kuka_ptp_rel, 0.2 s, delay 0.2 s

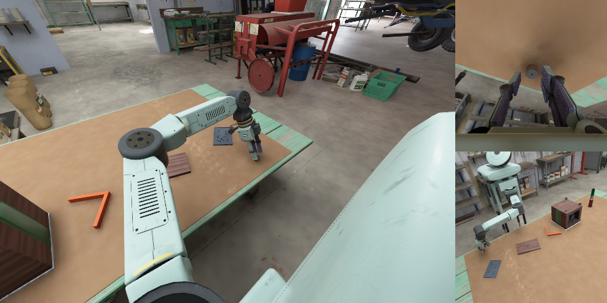R joints 10 96 92 76 64 80 -113, 557 -496 43, -32 -19 -93, 49 -87 0, 38. Torso joints 579. Base. Head -40 43. Camera 220 -53 554, 56 -47 -68, -64 -77 0

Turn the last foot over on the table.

PTP_REL {A1 0.00, A2 -0.31, A3 0.25, A4 -0.03, A5 0.21, A6 -0.28, A7 0.16}
